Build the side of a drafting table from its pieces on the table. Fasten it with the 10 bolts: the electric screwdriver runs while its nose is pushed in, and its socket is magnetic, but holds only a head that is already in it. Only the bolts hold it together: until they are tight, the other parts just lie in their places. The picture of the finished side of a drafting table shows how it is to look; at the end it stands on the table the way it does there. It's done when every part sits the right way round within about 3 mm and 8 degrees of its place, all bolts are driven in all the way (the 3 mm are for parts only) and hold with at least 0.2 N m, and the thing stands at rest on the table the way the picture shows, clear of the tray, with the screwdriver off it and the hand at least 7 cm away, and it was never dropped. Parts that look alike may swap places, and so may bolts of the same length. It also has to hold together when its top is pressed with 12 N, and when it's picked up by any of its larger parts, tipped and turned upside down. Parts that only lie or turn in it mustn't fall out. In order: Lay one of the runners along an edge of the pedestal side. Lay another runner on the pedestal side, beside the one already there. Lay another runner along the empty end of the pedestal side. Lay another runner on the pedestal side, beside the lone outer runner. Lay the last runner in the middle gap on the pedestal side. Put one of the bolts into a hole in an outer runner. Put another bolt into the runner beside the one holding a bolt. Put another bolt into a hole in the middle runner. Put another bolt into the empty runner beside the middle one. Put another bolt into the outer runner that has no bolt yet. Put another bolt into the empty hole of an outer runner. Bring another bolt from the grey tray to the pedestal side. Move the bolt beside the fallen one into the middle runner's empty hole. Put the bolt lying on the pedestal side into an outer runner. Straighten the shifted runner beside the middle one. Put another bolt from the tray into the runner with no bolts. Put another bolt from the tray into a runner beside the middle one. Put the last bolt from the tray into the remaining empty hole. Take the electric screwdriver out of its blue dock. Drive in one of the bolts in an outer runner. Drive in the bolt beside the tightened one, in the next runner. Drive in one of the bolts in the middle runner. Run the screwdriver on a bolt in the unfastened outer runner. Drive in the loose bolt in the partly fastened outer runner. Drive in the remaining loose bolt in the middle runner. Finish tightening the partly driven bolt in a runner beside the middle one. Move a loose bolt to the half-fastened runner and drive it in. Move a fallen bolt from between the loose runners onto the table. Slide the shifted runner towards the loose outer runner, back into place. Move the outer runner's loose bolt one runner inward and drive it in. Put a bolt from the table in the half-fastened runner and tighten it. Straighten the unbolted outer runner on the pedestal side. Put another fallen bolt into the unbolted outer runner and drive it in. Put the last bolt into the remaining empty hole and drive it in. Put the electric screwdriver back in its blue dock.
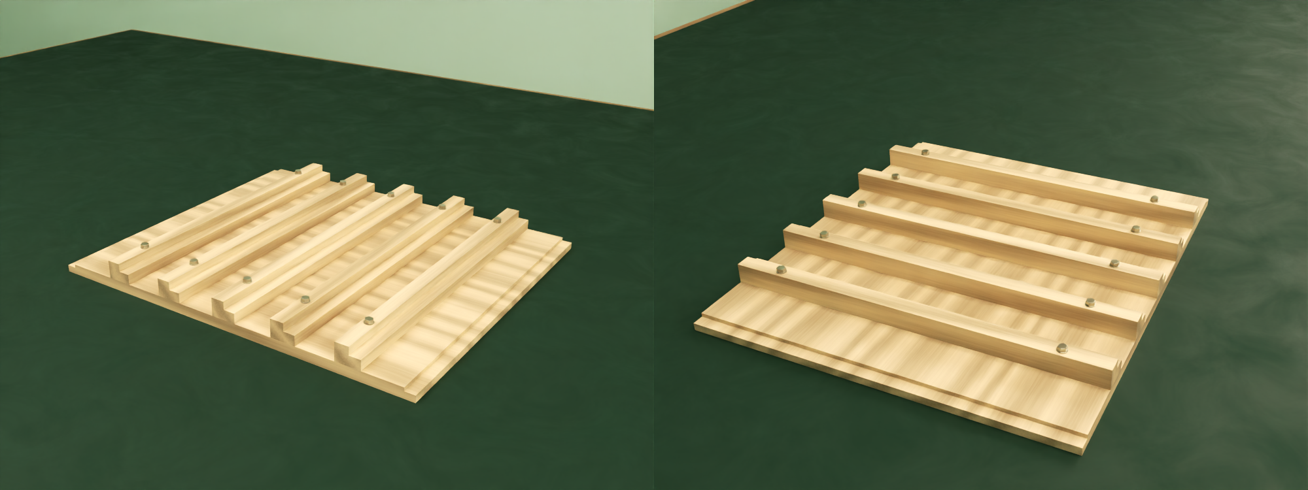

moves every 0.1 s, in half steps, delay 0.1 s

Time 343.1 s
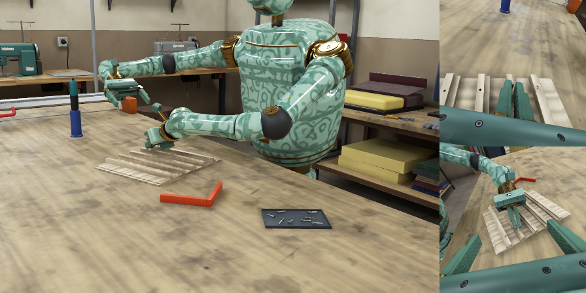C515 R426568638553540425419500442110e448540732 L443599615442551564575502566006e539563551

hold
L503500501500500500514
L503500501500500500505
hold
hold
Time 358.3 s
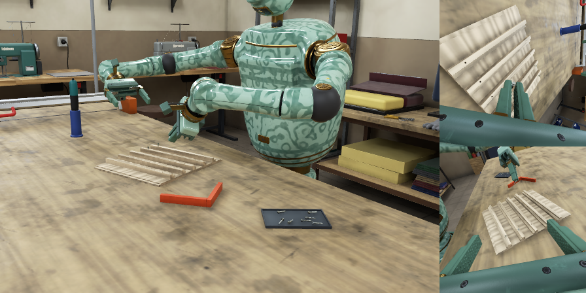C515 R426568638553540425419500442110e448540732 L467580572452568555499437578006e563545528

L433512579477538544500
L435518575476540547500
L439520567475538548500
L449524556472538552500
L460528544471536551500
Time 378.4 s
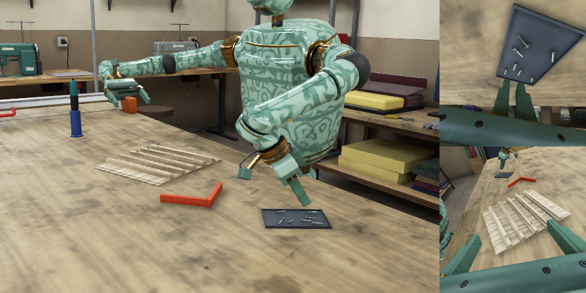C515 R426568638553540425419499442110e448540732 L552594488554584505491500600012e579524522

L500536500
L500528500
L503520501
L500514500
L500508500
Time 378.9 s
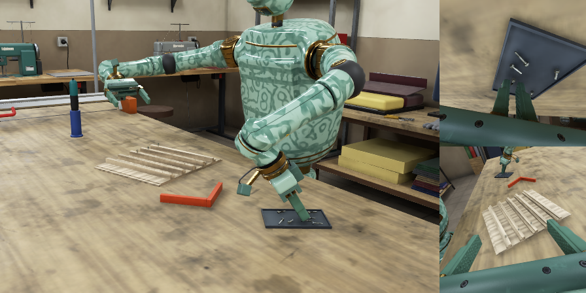C515 R426568638553540425419500442110e448540732 L552602488554584505490500599012e576529522

L500504500
hold
L501502502500500500489
hold
hold
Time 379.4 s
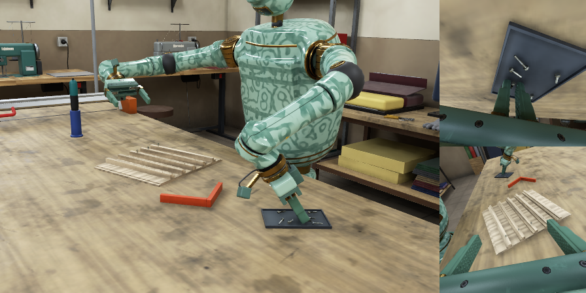C515 R426568638553540425419499442110e448540732 L552604488554584505490501599006e576530522

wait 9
L501500502
L501494502
L502486499
L500470500502500503500
L496456505503502505500
L486446514509506511500
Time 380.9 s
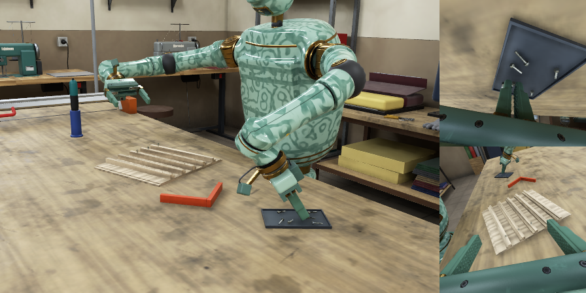C515 R426568638553540425419500442110e448540732 L552601488554584505490500600006e577528522

L472442526517510518500
L453448541522514526500
L439460553524516532500
L426468562523516530500
L420474568522514529500
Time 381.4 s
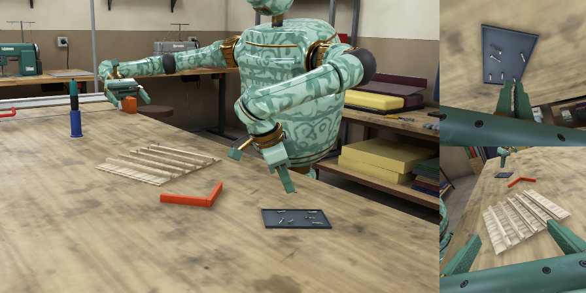C515 R426568638553540425419499442110e448540732 L542588496538591513502485599006e582521521

L417480570518512527500
L417484570515510526500
L417486570513510523500
L418486572513512523500
L418488572513510523500
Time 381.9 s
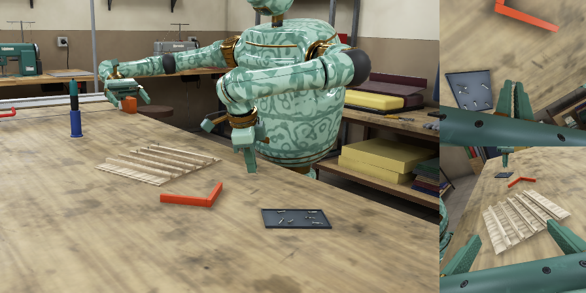C515 R426568638553540425419500442110e448540732 L521583513519595524518472594006e578522522

L418492572512510521500
L418494572511510519500
L417494573509508520500
L417496573510508522500
L418496575510510522500
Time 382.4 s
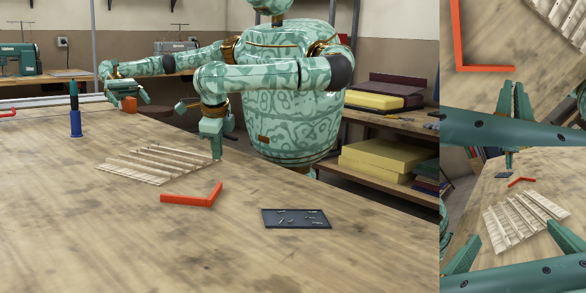C515 R426568638553540425419500442110e448540732 L500581532504595532533468589006e568525524

L418498575508510523500
L418498575507508522500
L417500573507508522500
L418500572508508523500
L418502572507508524500
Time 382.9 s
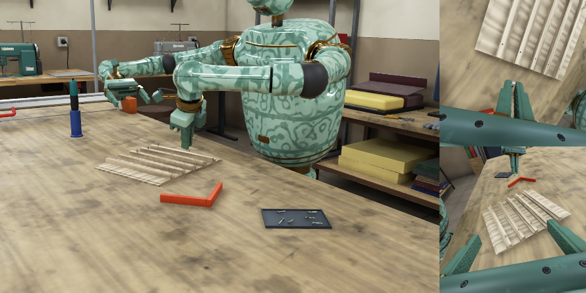C515 R426568638553540425419500442110e448540732 L478580551490591539546469583006e555530529

L418504572507508524500
L417506573508508526500
L415508571507510529500
L417510570506510530500
L420514571505510533500
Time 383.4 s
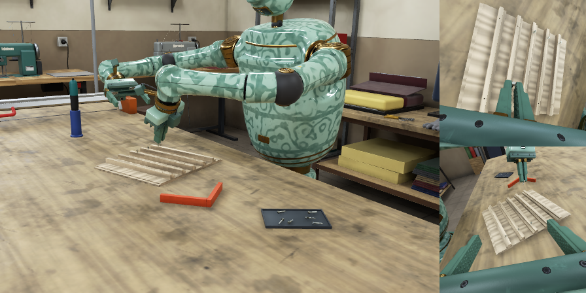C515 R426568638553540425419500442110e448540732 L457581570475584547560476576006e541537537

L423520569506510537500
L428526561506510542500
L439532548505510540500
L455538537505510535500
L472538523503506527500
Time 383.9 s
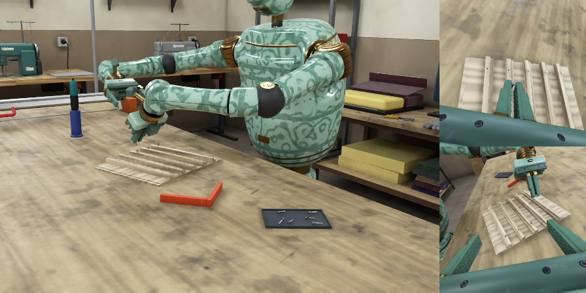C515 R426568638553540425419500442110e448540732 L437587586455570555573493568006e532548549

L486534512502502518500
L495524503
L499516503
hold
hold
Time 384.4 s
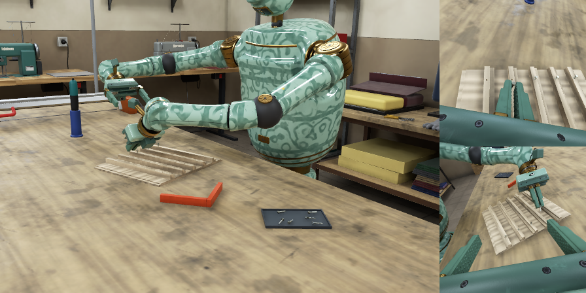C515 R426568638553540425419499442110e448540732 L433595589447563557575502566006e533555553

hold
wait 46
L498500501
L496500505
L494502509
L490504514
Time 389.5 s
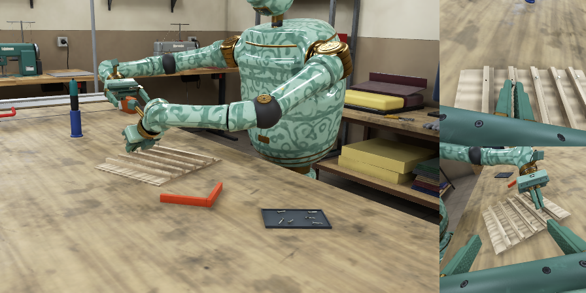C515 R426568638553540425419500442110e448540732 L432595590447563557575502566006e532556553

L488504518
L488504518
L490504514
L493504507
L498504504
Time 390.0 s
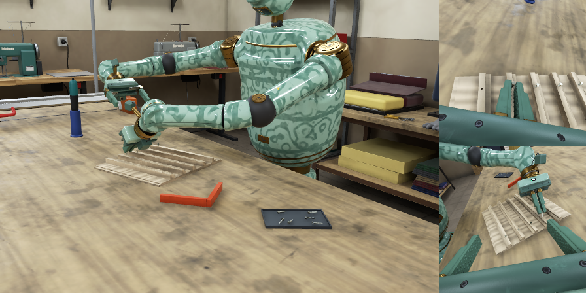C515 R426568638553540425419500442110e448540732 L429597594448563558575502566006e529556557

L500502500
L500502500
L500502500
L501502502
L501502502
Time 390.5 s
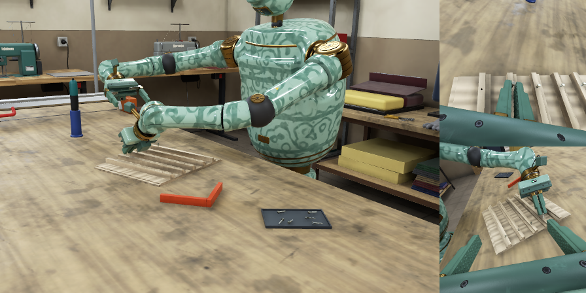C515 R426568638553540425419500442110e448540732 L429598594447563557575502566006e528556558

L503502501
L502502499
hold
hold
hold
hold
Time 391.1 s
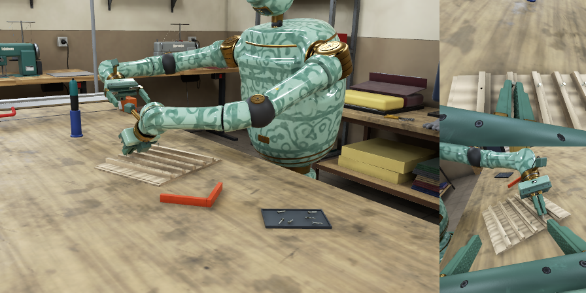C515 R426568638553540425419500442110e448540732 L429599594447563557575502566006e528556559

hold
hold
hold
hold
hold
